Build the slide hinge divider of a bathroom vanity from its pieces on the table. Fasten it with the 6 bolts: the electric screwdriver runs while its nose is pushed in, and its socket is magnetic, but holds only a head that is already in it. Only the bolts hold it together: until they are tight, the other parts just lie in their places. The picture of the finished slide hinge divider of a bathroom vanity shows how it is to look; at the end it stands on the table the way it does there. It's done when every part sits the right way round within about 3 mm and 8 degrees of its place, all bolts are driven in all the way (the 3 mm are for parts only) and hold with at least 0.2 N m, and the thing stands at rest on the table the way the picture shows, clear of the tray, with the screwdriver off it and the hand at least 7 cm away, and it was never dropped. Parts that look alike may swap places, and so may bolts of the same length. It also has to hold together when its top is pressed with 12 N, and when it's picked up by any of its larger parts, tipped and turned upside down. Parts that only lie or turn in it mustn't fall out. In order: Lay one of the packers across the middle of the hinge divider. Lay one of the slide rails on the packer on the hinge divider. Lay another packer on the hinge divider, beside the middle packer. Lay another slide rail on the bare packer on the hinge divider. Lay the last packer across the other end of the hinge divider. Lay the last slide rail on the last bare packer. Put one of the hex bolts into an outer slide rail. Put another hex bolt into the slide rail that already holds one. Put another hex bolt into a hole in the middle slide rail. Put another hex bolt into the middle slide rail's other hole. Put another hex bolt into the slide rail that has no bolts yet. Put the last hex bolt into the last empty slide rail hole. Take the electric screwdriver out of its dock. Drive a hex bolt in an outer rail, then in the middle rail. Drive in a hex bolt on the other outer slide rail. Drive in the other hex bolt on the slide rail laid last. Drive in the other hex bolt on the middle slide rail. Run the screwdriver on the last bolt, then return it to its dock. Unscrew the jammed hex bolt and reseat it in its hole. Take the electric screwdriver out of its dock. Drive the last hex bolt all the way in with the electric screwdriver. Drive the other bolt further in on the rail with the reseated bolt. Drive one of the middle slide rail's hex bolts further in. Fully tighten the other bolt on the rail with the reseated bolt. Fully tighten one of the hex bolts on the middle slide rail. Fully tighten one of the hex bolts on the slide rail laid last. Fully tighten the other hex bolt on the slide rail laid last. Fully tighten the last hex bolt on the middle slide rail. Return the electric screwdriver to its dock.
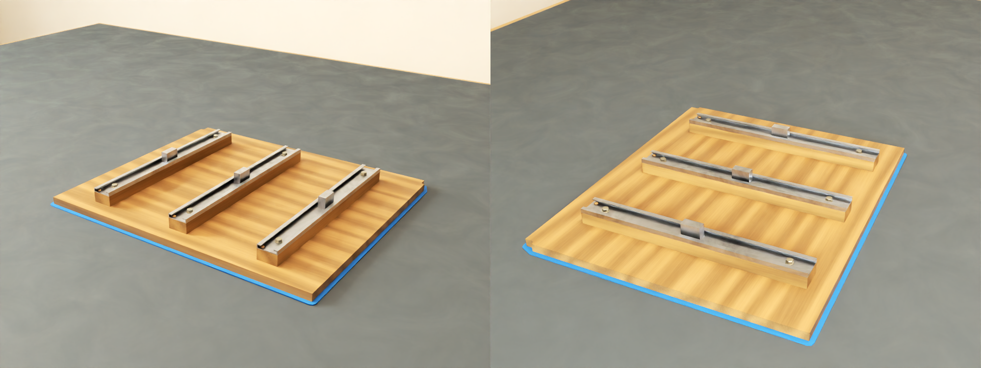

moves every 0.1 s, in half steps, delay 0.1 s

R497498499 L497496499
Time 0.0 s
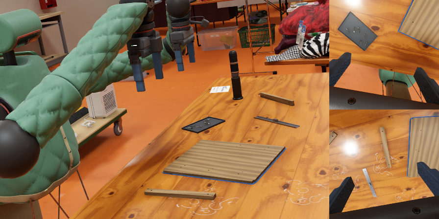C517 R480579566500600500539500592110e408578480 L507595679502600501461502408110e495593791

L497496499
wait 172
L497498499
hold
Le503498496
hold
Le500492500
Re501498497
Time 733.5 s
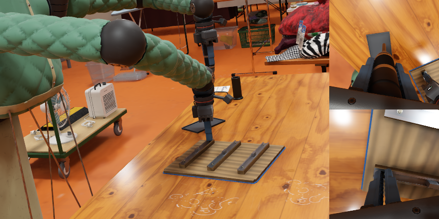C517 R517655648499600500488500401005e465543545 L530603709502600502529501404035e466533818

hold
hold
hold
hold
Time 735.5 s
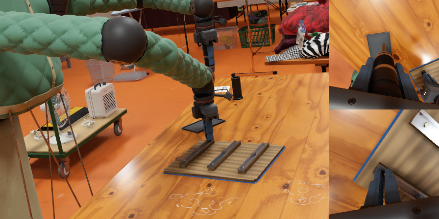C517 R517655649499600500538501407005e466541546 L530603709502600502529501404035e466534818

R499500494499448498500
R501500493497452499500
R501500493496452497500
R500500491499456498500
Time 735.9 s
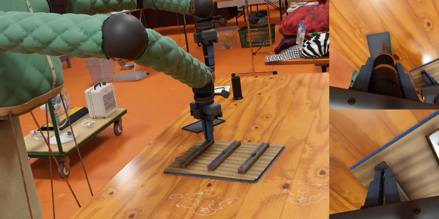C517 R517655649500600500570500429005e467540547 L529603709502600502529501404035e466534818

R500500491499474498500
hold
hold
hold
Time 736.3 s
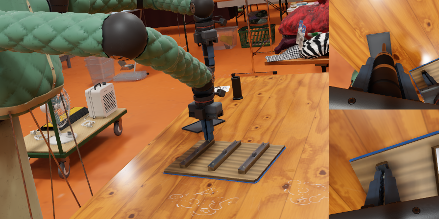C517 R517655649500600500580500441005e467540547 L530603709502600502529501404035e466534818

hold
hold
hold
hold
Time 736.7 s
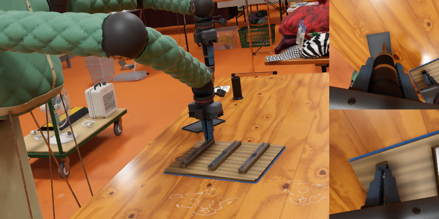C517 R517655649500600500580500441005e467540547 L530603709502600502529501404035e466534818

hold
hold
hold
hold
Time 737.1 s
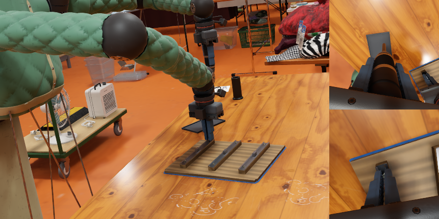C517 R517655648500600500580501441005e467540547 L530603709502600502529501404035e466534818

hold
hold
hold
hold
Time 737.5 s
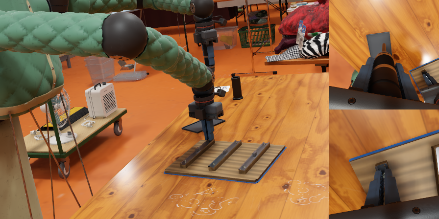C517 R517655648500600500580500441005e467540547 L530603709502600502529501404035e466534818

hold
hold
hold
hold
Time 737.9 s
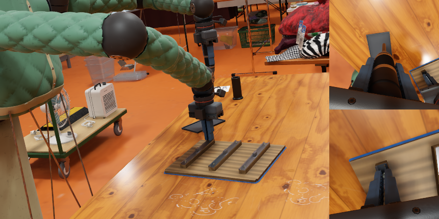C517 R517655648500600500580499441005e467540547 L530603709502600502529501404035e466534818

hold
hold
hold
hold
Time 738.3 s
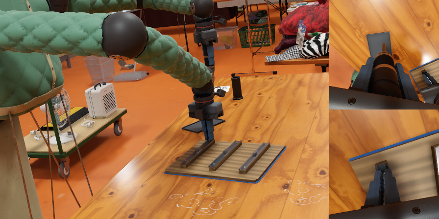C517 R517655648501600499580499441005e467539547 L530603709502600502529501404035e466534818

R498500496
hold
hold
hold
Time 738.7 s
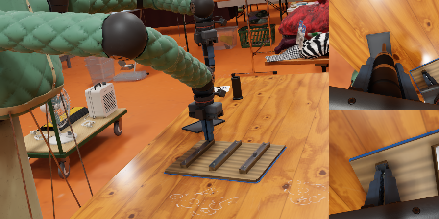C517 R517655648500600500580500441005e467540547 L530603709502600502529501404035e466534818

hold
hold
hold
hold
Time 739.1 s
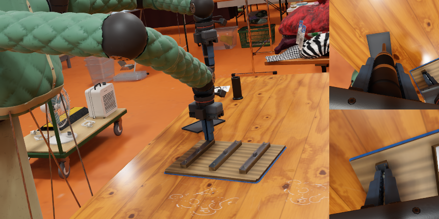C517 R517655648499600500580501441005e466540547 L530603709502600502529501404035e466534818

hold
hold
hold
hold
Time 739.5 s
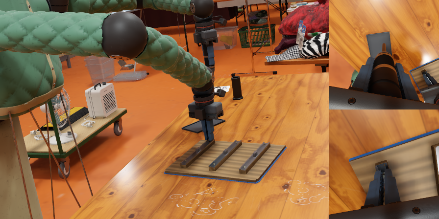C517 R517655648501600499580499441005e467539547 L530603709502600502529501404035e466534818

hold
hold
hold
hold
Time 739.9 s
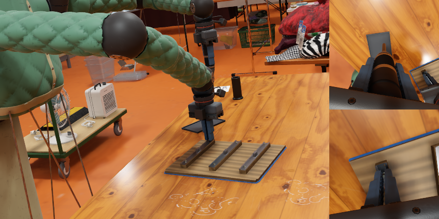C517 R517655648500600500580500441005e467540547 L529603709502600502529501404035e466534818

hold
hold
hold
hold
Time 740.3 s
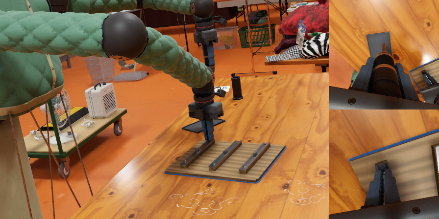C517 R517655648499600500581500441005e467540547 L530603709502600502529501404035e466534818

hold
hold
hold
hold
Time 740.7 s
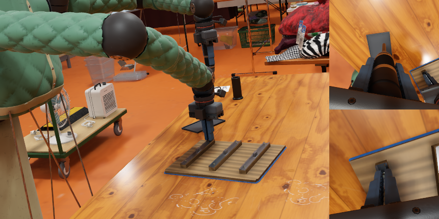C517 R517655648500600499580499441005e467539547 L530603709502600502529501404035e466534818

hold
hold
hold
hold
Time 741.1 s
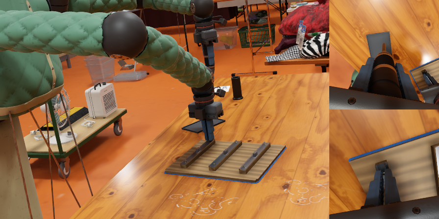C517 R517655648501600499580499441005e467539547 L530603709502600502529501404035e466534818

hold
hold
hold
hold
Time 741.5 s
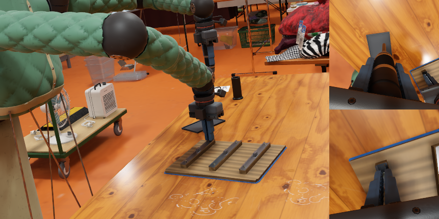C517 R517655648500600499580499441005e467539547 L530603709502600502529501404035e466534818

hold
hold
hold
hold
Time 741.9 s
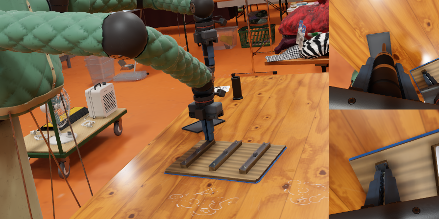C517 R517655648500600499580499441005e467540547 L530603709502600502529501404035e466534818

hold
hold
hold
hold
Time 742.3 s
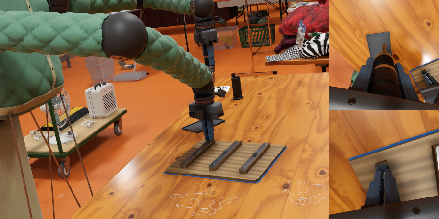C517 R517655648500600499580500440005e467540547 L530603709502600502529501404035e466534818

hold
hold
hold
hold
